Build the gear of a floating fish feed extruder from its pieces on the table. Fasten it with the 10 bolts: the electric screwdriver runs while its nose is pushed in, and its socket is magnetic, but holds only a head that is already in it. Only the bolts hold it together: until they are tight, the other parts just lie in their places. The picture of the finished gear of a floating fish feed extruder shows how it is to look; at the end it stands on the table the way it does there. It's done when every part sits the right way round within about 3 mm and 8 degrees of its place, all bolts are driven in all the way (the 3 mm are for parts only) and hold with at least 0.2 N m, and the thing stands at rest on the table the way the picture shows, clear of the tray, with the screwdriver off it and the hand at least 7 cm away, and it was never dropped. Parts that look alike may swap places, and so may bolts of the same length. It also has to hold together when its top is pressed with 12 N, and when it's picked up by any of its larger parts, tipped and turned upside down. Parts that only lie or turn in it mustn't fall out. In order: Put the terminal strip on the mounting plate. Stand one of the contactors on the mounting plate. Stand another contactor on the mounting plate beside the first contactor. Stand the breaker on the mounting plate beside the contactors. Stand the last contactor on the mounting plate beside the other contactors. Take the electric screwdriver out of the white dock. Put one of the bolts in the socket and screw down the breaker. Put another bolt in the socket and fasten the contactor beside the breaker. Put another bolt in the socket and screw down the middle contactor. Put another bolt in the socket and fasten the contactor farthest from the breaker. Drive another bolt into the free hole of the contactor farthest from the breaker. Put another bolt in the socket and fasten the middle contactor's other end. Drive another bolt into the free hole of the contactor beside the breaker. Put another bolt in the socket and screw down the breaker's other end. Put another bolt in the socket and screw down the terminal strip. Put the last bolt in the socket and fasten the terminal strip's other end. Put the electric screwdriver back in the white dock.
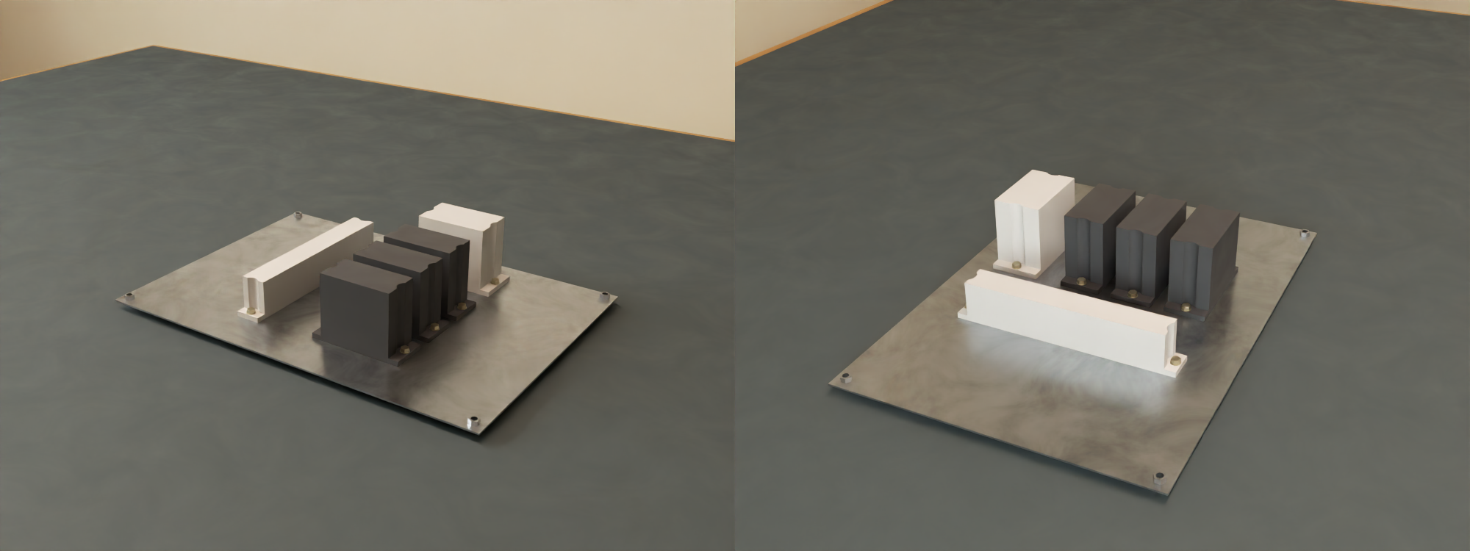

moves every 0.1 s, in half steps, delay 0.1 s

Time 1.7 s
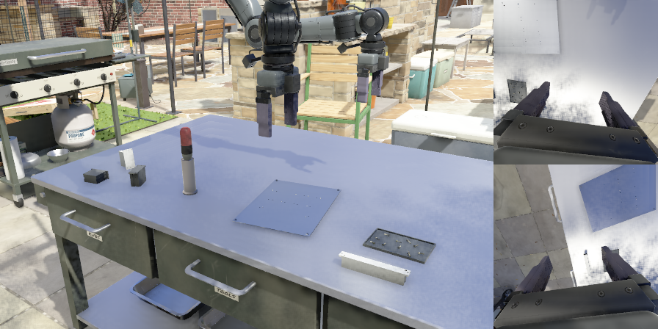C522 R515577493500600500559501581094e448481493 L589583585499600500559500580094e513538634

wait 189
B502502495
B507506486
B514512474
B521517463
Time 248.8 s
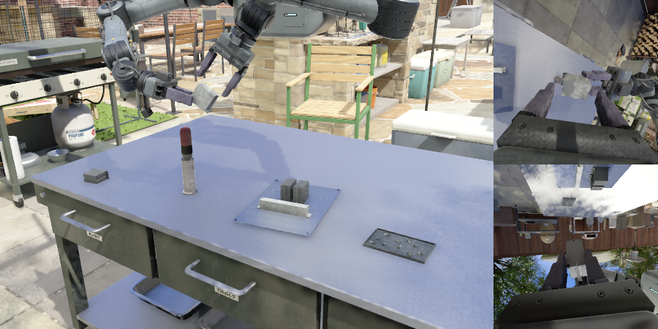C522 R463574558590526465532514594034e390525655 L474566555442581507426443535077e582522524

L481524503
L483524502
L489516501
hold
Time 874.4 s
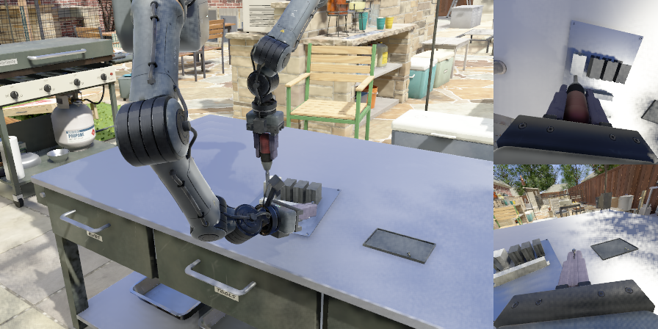C522 R536628498578511561562486423001e462558421 L511617559503600507590500456034e547505601

R522500520
R516500510499500498500
hold
hold
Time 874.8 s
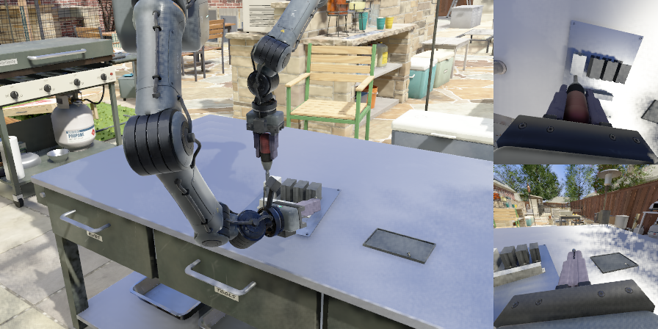C522 R539628502579504561561479423001e463560424 L511617559503600507590501456034e547505601

hold
R500502500
hold
R500500500
hold
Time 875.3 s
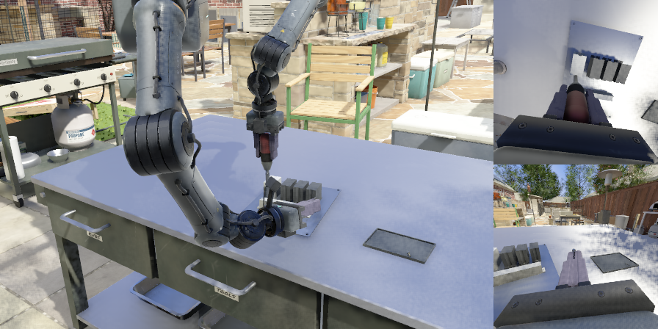C522 R539628502579505561561480423001e463561424 L511617559503600507590500456034e547505601

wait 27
L498498501
L498486501
L500474500
L501462498e501466496
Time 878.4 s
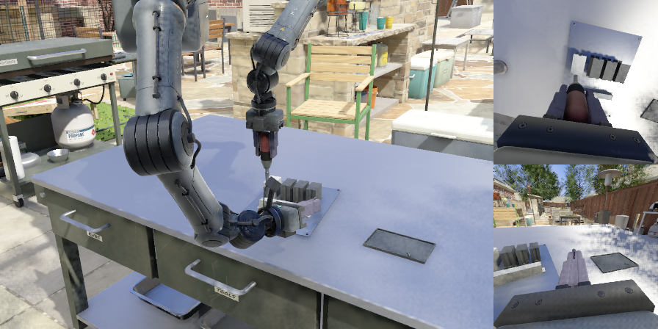C522 R539628502579505561561480423001e463560424 L511614559503600507590501456034e548503602

Re505498497 L502448494
L498432491
L508428479498510499500
L521440460493524502500
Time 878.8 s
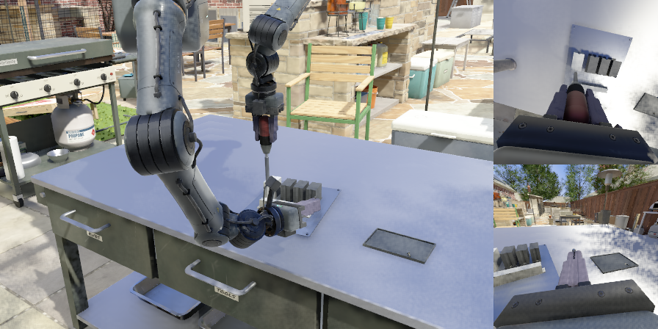C522 R539628502579505561561480423001e464561424 L511601557503600506588500453034e547492601

L536448441487536501500
L547458432484544500500
L550462428482548499500
L550462426482548497500
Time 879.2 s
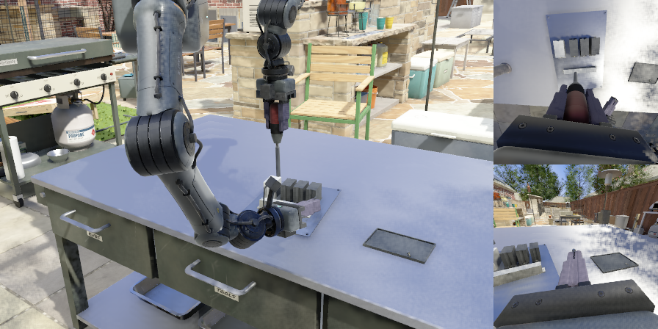C522 R539628502579505561561480423001e464561424 L520591542502600494569494428034e547484604

L551460425483548495500e496474501
L551460423483548493500
L549470426484544492500
L542486435484538492500
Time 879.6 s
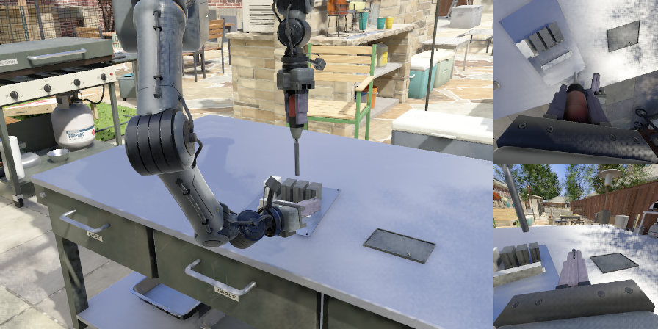C522 R539628502579505561561480423001e464560424 L532583526502598481539482410034e546480603

L527502451489528493500
L512518472e501510482
L503520488498504499500
L501508498
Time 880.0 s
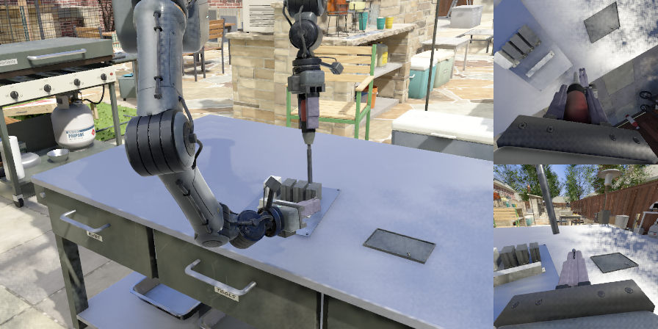C522 R539628502579505561561480423001e464561424 L535586518502597476526476406034e546483599

hold
hold
hold
hold
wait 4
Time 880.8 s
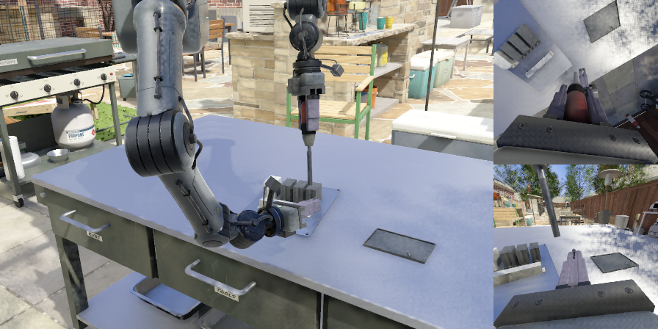C522 R539628502579505561561480423001e464561424 L535586519502597476526476406034e546483600

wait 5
L500498500498500499500
hold
L500500500
hold
hold
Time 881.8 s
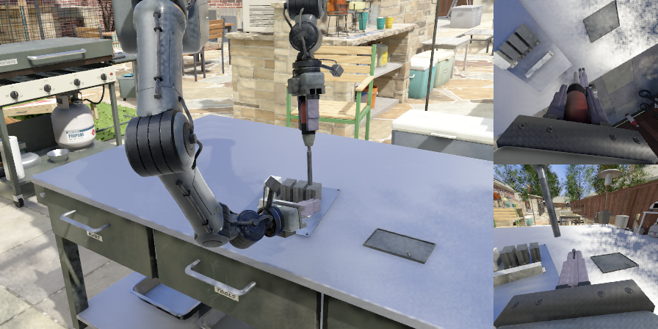C522 R539628502579505561561480423001e464561424 L535586519502597475526475407034e546483600

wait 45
L501498498
L503502488
L508506479
L511508474
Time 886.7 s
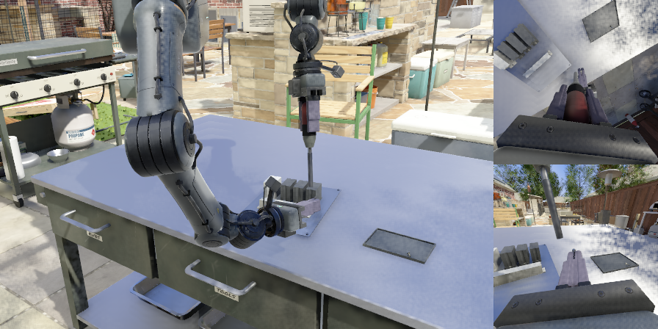C522 R539628502579505561561480423001e464561424 L536587516502597475526475407034e546484598

L511510474
L507512481
L503510490
L499508496
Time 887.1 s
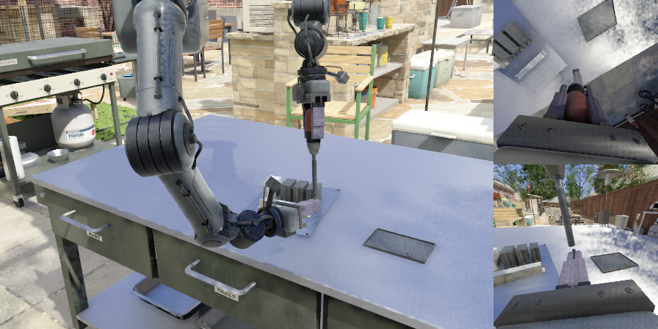C522 R539628502579505561561480423001e464561424 L537590512502597475526475407034e546486594

L499506496
L499504496
R500498500499500502500 L499504498
R499498502494502509500 L498502499
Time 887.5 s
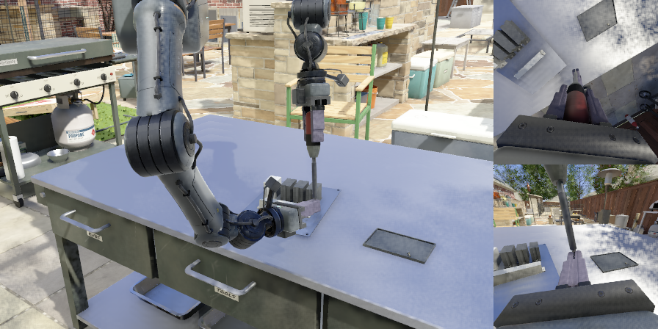C522 R539628502579506561561480423001e464560423 L537591511502597475526475407034e546487593

R498496499488504513500 L500500500
R499496498484506521500
R497498497481506524500 L502502501
R497498497481506524500
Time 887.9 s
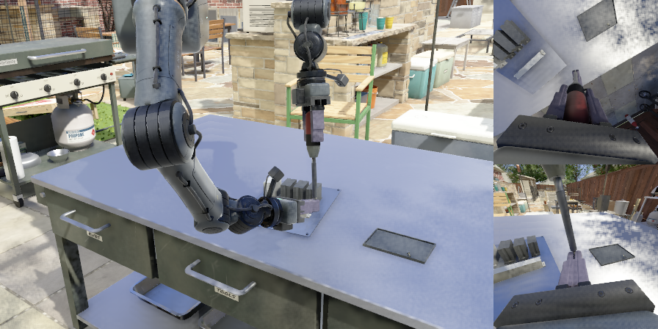C522 R538628501579526555561480423001e465554417 L537591511502597475526475407034e546487593

R497498497484504521500 L502504501499488502500
R499498498491502512500 L501504498501450513500e502516501
L501502498500412523500
L500500500499398529500e505538512
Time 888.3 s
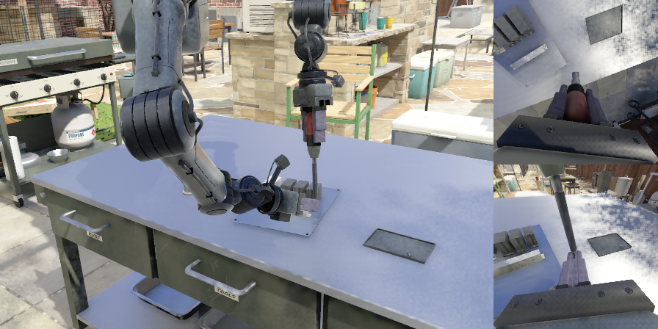C522 R538628501577539551561480423001e466550414 L537591511502597476560479422034e547491594

L500500500497396528500
L500500500497396528500
R498502499 L500502500499396529500e501540513
Re500502500 L500500500499396529500
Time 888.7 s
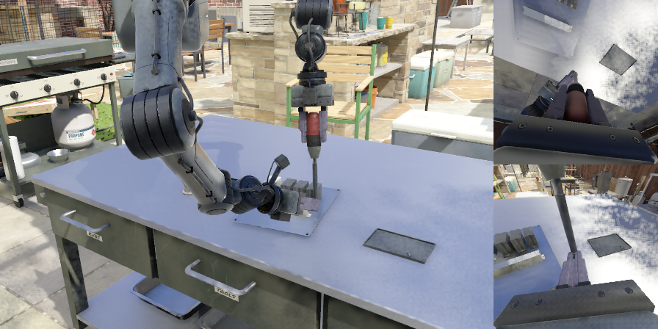C522 R538628501577538551561480423001e466549415 L537591511501597476600497491034e547500597

L501500498498408524500e500530508
L500500500497460510500
L502496499501508498500
L502500499499516496500
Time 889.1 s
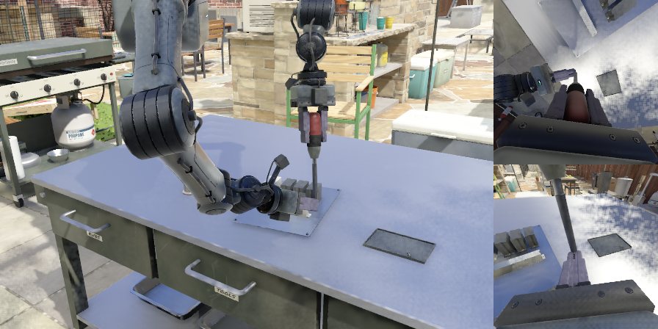C522 R538628501577538551561480423001e466550415 L538591511500597476597506525034e547503598

hold
hold
hold
hold
hold
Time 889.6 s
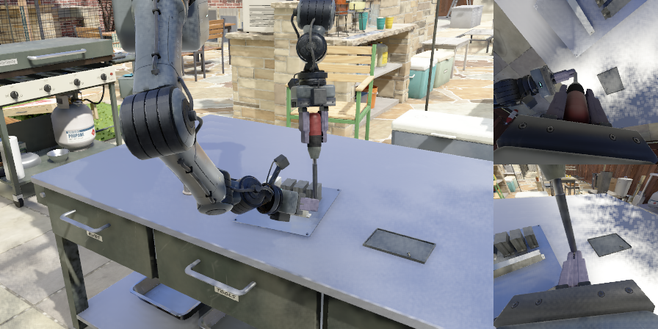C522 R538628501577538551561480423001e466550415 L537591511501597475597505522034e547503598

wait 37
R500500500500500500514
R500500500500500500508
L502498501
L502498501500500500500
hold
hold
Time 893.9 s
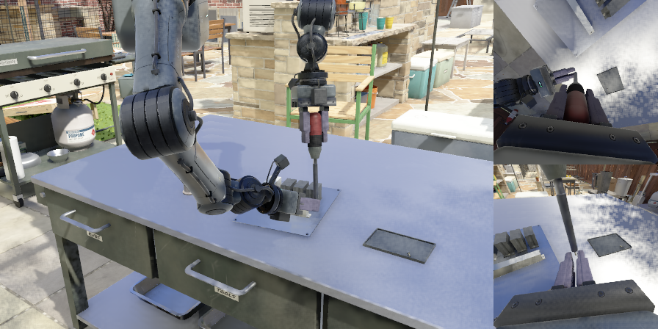C522 R538628501577538551561480423009e466550415 L538591511501597475597505522034e547503598

hold
hold
L499498502
hold
L499490502
